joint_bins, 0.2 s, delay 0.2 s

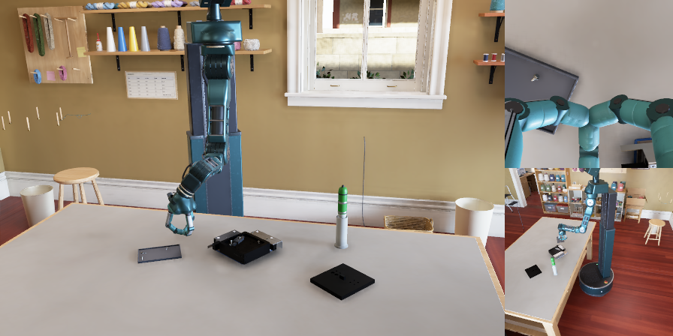R joints 24 10 89 -39 -88 -107, 397 -217 809, 0 0 -100, 16 99 0, 0, tips 0 -8 136, 7 4 136, -7 4 136. Torso joints 726. Base. Camera 1959 -369 1548, -92 24 -30, 26 96 -3

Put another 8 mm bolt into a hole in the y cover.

109 118 145 139 138 100 1 128 127 129 128 128 128 127 128 128 128 128 128 128
